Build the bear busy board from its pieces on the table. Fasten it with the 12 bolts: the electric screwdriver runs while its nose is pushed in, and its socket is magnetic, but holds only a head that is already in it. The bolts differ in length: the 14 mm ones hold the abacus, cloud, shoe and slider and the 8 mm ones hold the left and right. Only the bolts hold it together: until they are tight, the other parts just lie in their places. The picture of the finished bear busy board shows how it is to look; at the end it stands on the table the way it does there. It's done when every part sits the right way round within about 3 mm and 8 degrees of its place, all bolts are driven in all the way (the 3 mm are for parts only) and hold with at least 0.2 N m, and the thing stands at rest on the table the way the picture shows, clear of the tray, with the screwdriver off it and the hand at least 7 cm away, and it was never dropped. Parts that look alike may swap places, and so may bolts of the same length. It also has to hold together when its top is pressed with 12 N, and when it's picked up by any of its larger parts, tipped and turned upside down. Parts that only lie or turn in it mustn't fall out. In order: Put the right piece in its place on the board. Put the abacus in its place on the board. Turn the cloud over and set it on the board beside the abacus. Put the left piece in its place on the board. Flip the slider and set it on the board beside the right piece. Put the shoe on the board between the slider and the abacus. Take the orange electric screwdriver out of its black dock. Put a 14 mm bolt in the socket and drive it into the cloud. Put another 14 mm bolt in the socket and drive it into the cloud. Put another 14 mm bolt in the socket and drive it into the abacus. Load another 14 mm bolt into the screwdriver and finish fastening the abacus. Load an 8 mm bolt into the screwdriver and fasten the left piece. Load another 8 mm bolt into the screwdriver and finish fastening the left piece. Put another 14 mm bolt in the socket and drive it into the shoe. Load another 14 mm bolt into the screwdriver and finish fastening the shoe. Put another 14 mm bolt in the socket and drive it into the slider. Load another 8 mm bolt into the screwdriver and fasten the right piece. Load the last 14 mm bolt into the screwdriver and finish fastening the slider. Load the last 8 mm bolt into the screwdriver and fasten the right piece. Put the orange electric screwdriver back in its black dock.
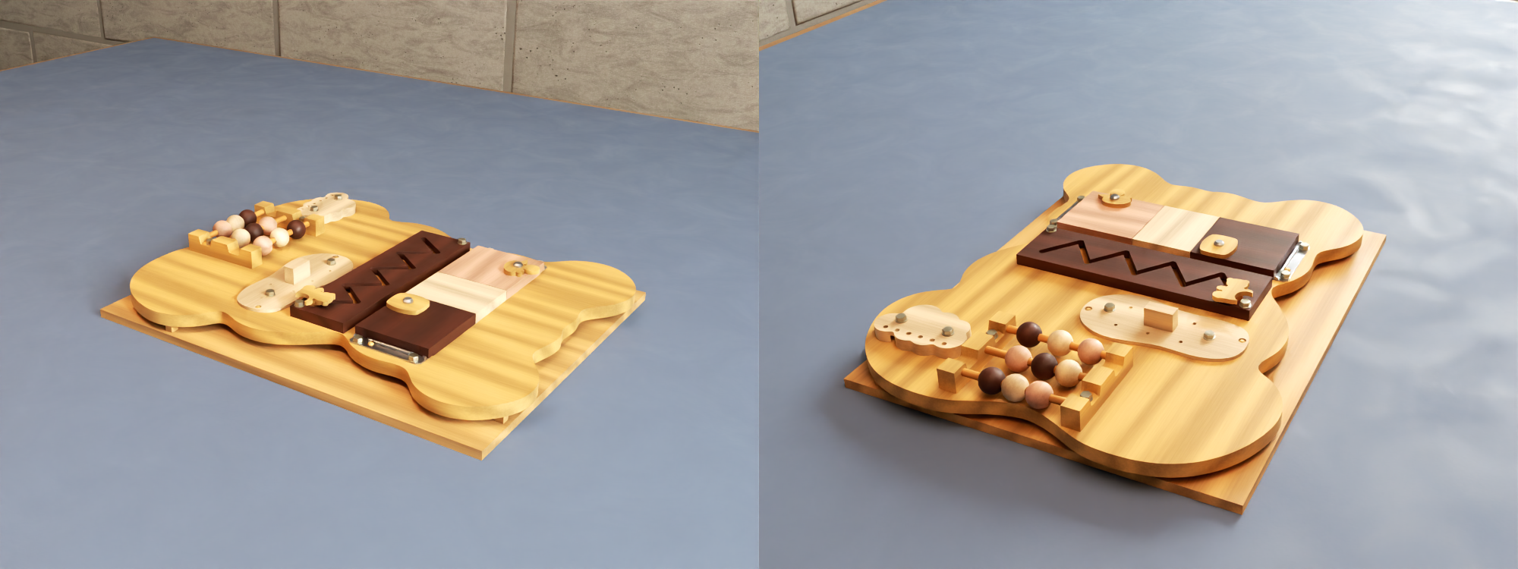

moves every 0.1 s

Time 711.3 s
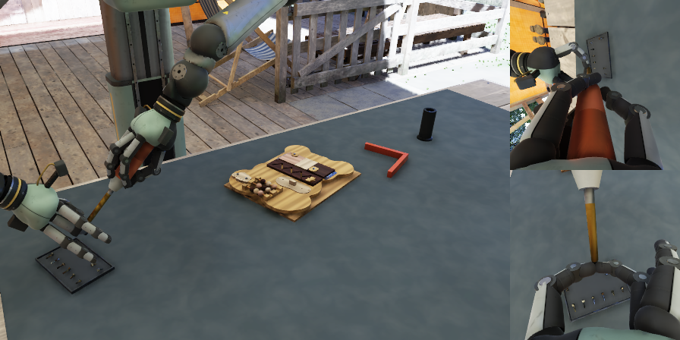C530 R416638440560571537552500415000t500493628i523589639m500506630r477589639e356547476 L435617452444575466565566539027t500515644i523500646m500471647r477499646e518538535

hold
Rt500504497
R503497503m500495498 L498501501
Rt500505496i500498501m500494497r500498501
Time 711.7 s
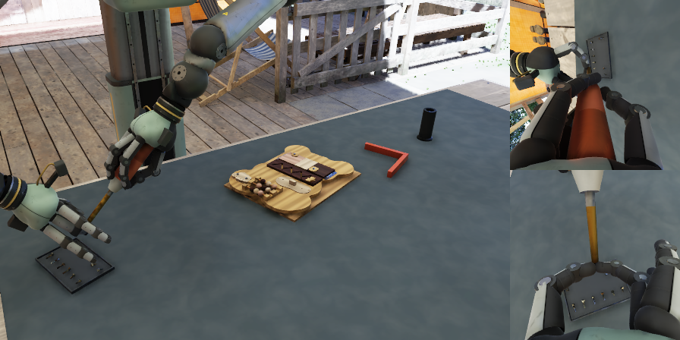C530 R415638440560571537552500415000t500493628i523589639m500507631r477589639e356547476 L435618451444575466565566539027t500515644i523500646m500471647r477499646e517538535

Ri500496502r500496502
Rt500506496i500494503m500492496r500495503
Ri500494503r500494503
Ri500495503r500494503
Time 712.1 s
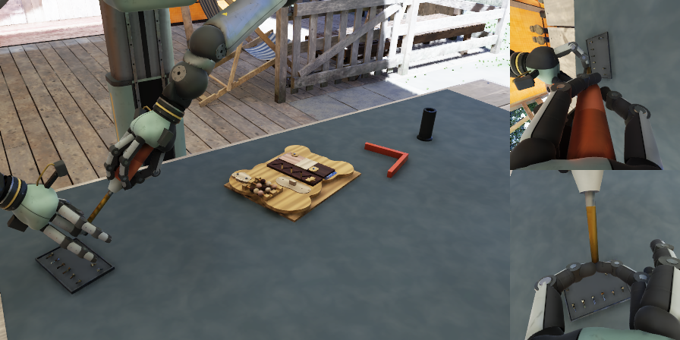C530 R415638440560571537552500415000t500493628i523584642m500507631r477585642e356547476 L435618451444575466565566539027t500515644i523500646m500471647r477499646e517538535

Ri500495503m500491495r500494503 L499499501
R504496503500500500500t500504499i500496502m500490494 L501497502m500527490
L502497503
Rt500504498i500498501r500498501 L502497503
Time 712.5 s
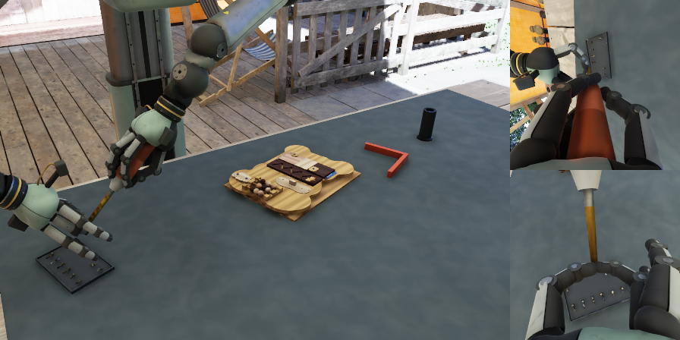C530 R416638440560571537552500415000t500494628i523579644m500506630r477579644e356547476 L436617452444576466565565539027t500515644i523500646m500471647r477499646e518538535

Rt500504498m500492495 L502496502
R501498503r500501500
Rm500492495r500501500
Rr500500499
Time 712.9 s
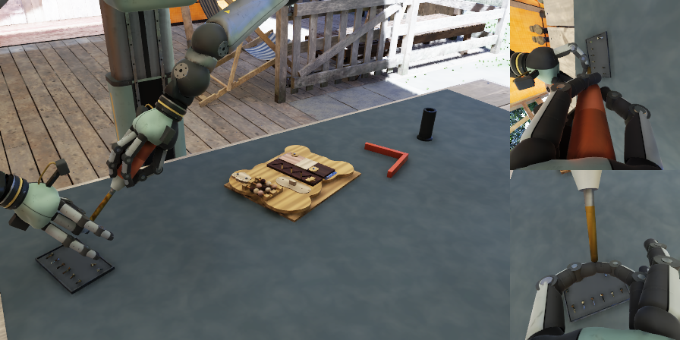C530 R416637440560571537552500415000t500494628i523578645m500505630r477579645e356546476 L436617452444576466565565539027t500515644i523500646m500471647r477499646e518537536

Rr500499500 L500497502
Rr500499500
hold
Ri500499500m500493496
Rt500503499m500494497
R500498502m500495497 L500498502500500500500
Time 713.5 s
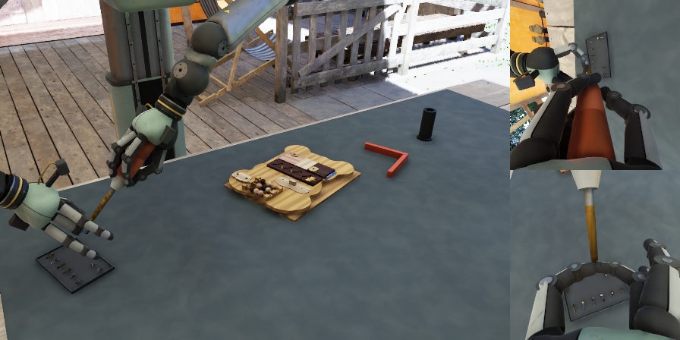C530 R416637440560571537552500415000t500494628i523577645m500505630r477578645e356546476 L436617452444576466565565539027t500515644i523500646m500471647r477499646e518537536

hold
Ri500501500 L501498502
hold
hold
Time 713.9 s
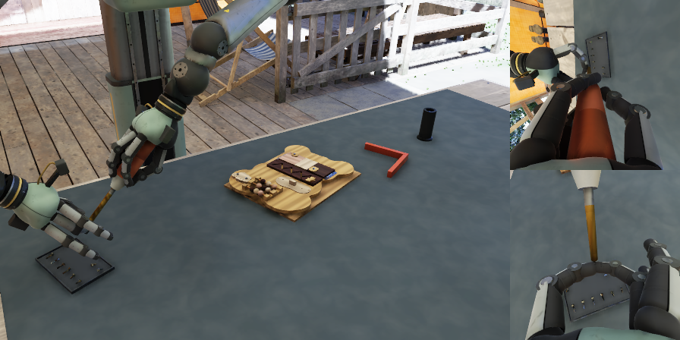C530 R416637440560571537552500415000t500494628i523578645m500506630r477578645e356546476 L436617452444576466565565539027t500515644i523500646m500471647r477499646e518537535

Rt500502499m500495497r500501500
Ri500502499m500496498r500502499
R500499503t500501499i500505498r500505498
R498502502i500507497m500497498r500506497
R496504500i500507496r500507496
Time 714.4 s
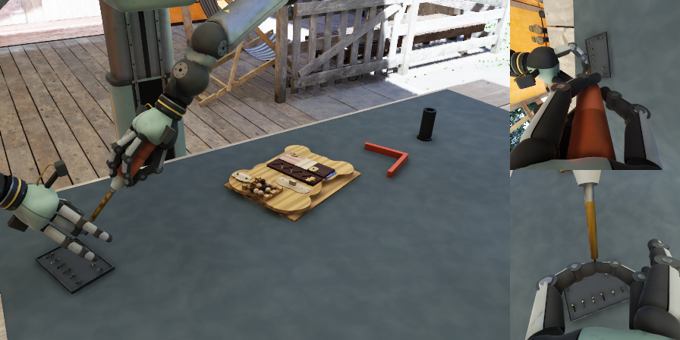C530 R415638440560571537552500415000t500494628i523584643m500506631r477583642e357547476 L436617452444576466565565539027t500515644i523500646m500471647r477499646e518537536

R496504499i500506496r500506497e512499496
R497503499t500501500i500505497r500505497
Ri500505497r500504498
Rm500497499r500503498
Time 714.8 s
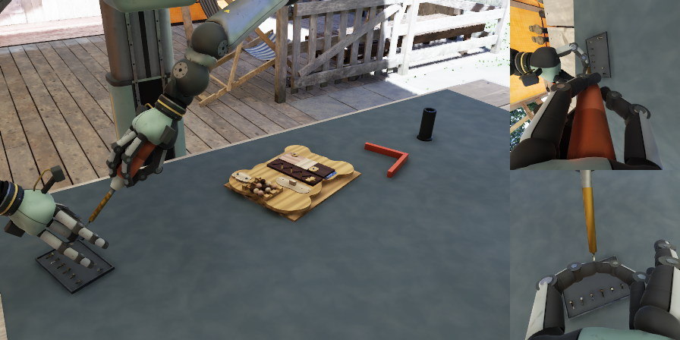C530 R414640438560571537552500415000t500494628i523590639m500506631r477590639e360546475 L436617452444576466565565539027t500515644i523500646m500471647r477499646e518537535

Ri500502498r500503498
R500498503i500502499
Ri500502499m500497498r500502499
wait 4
Rr500500499
hold
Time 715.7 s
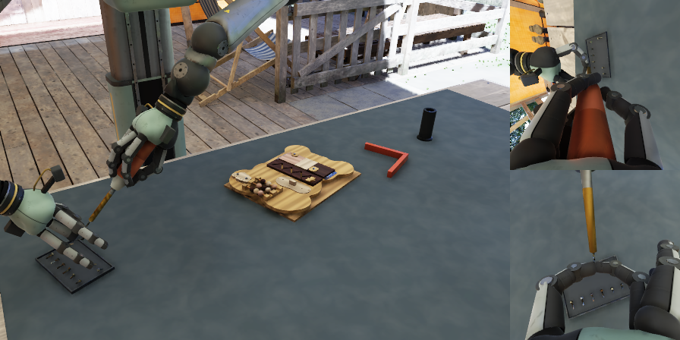C530 R414640439560571537552500415000t500494628i523592637m500506631r477592637e359546475 L436617452444576466565565539027t500515644i523500646m500471647r477499646e518537536

hold
Rr500501500
hold
hold
Lt500482491
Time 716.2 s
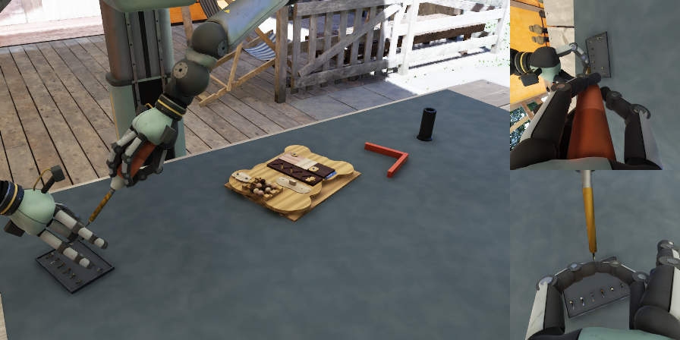C530 R414640439560571537552500415000t500494628i523592637m500506631r477594636e359546475 L436617452444576466565565539027t500515644i523500646m500471647r477499646e518537536

hold
Rr500501499
hold
hold
Rr500499500
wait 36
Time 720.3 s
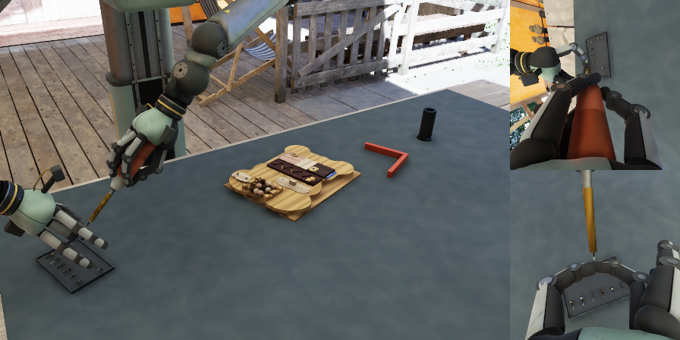C530 R414640439560571537552500415000t500494628i523592637m500506631r477592637e359546475 L436617452444576466565565539027t500515644i523500646m500471647r477499646e518537536

hold
hold
hold
hold
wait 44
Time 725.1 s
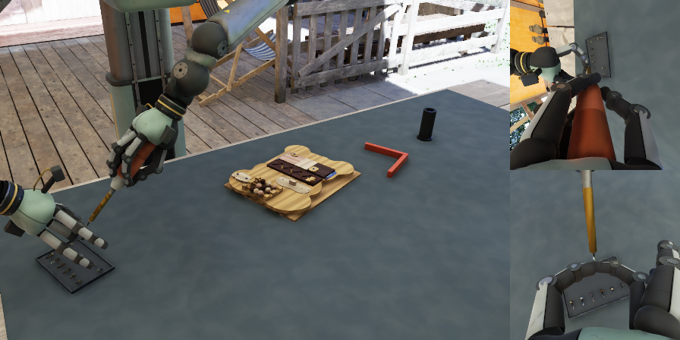C530 R414640439560571537552500415000t500494628i523592637m500506631r477592637e359546475 L436617452444576466565565539027t500515644i523500646m500471647r477499646e518537536

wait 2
Rt500501500i500501499m500498498r500501500 L503495503
Rt500498500i500504497m500501499r500505497 L510488507
Rt500494500i500508493m500505499r500507495 L520483512501500499500
Rt500493501i500509493m500506500r500508493 L531484518502500496500
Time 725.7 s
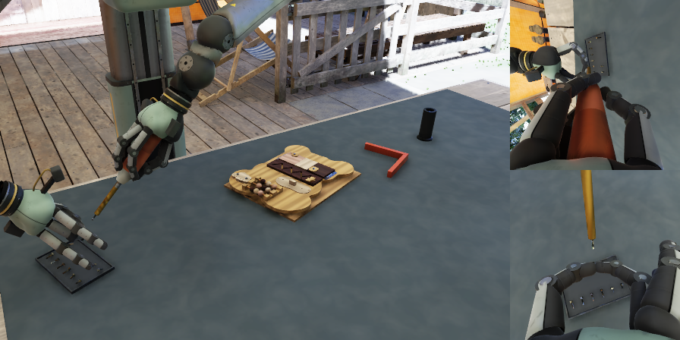C530 R414640438560571537552500415000t500492628i523596635m500507631r477596634e359546475 L441613454445576467565564539027t500515644i523500646m500471647r477499646e524535537

R500498504497497499500t500497501m500502500 L538488522503500495500
R499500505490490498500t500496500i500504497m500504500 L541492524504500494500e526483513
R497501506483482496500t500495500m500504500 L543493525504500493500
R495501507478474495500 L544494524504500493500
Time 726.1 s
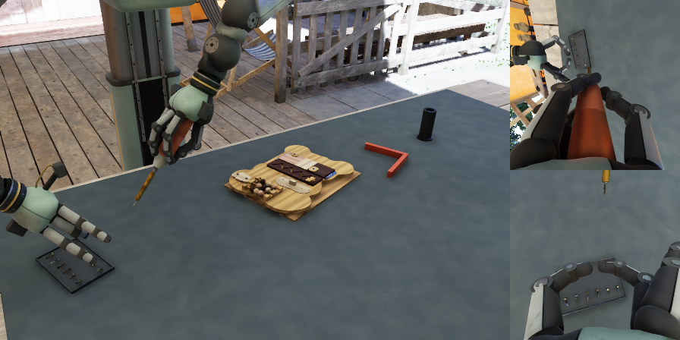C530 R414641439557574536564487424007t500487629i523603629m500512630r477602629e355545476 L458610464452583470571556542027t500515644i523500646m500471647r477499646e536528544

R494501507475469495500 L544496524504500493500
R495501507474468495500 L542496524505501493500e518484513
R495501507475467495500e491487499 L541496524505501493500
R495502507476464495500 L542495524504500493500
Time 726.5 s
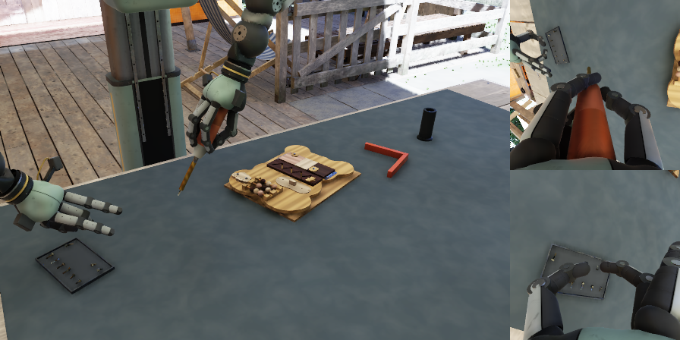C530 R411642442547583531588461473013t500484629i523603629m500515631r477602629e349540477 L477609474461589476577545545027t500515644i523500646m500471647r477499646e546521550

R495501505478463496500 L542495524504500494500
R495503506479463497500 L544497525505500493500
R496502505480463497500 L544495524505500493500
R495502506481462498500 L542496524504500493500
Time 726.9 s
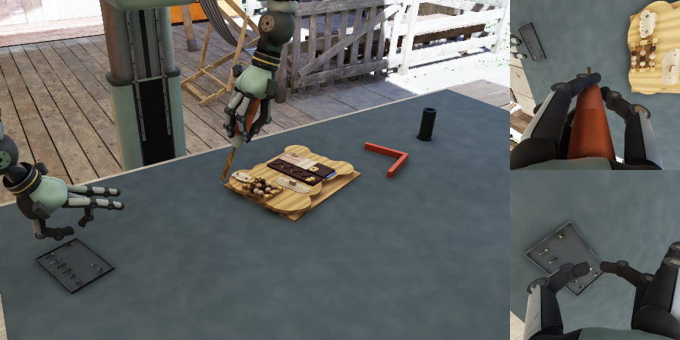C530 R409644443535590526582457538013t500484629i523603629m500515631r477602629e347535476 L497607484471594482581535548027t500515644i523500646m500471647r477499646e553516559

R494501506483462499500 L539497523504500493500
R494501506484461499500 L538499523504500493500e508489512
R495501505485459500500e506491494 L535502521504500494500
R496502505487460501500 L527509515503500496500e504498506
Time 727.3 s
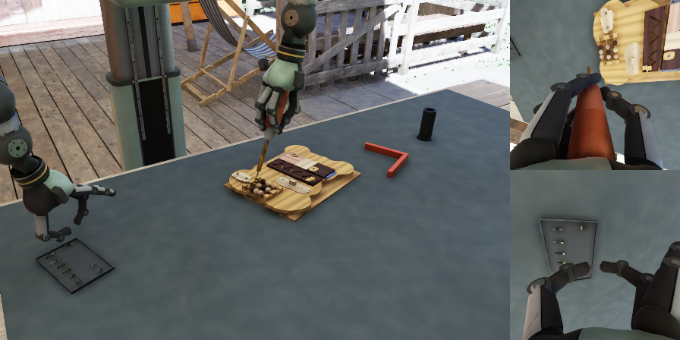C530 R406645445522596520543472586013t500484629i523603629m500515631r477602629e348531475 L514608492480597487583524550027t500515644i523499646m500471647r477499646e558512565

R495503507489459502500e506496494 L518516511502500497500
R495500506490459502500 L509517505
R494501507491459502500 L504522505
R493503508492458503500 L502522504
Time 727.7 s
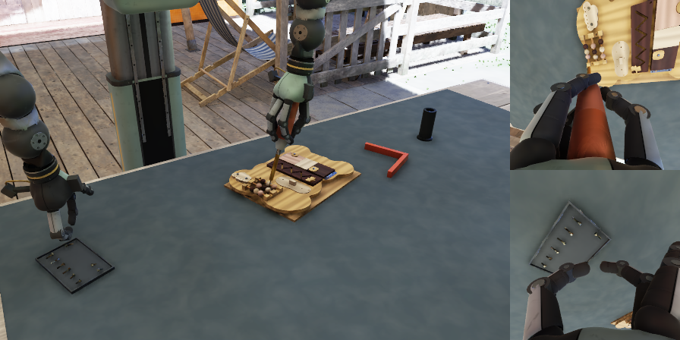C530 R403646447508599514484488598013t500484629i523603629m500515631r477602629e350528473 L519616495483598489584521550027t500515644i523499646m500471647r477499646e559516567

R495503507493458504500 L501516502
R496503506495460505500 L500506501500500500500
R496506505497466505500e518497494
R498511504498478503500
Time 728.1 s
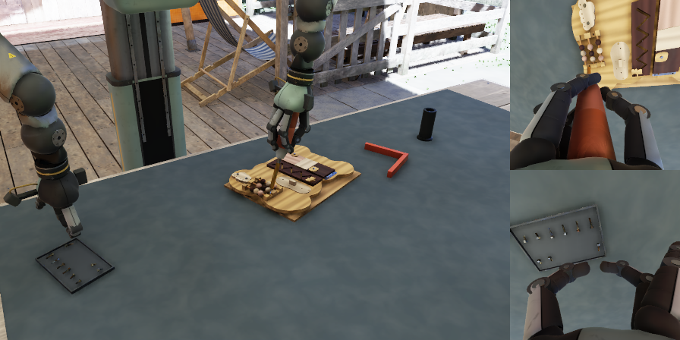C530 R401648449495600507433492573013t500484629i523603629m500515631r477602629e355527470 L519621496483598489584521550027t500515644i523499646m500471647r477499646e558518566

R499516502499487502500
R499520503
R500516503500499500500
R500507502
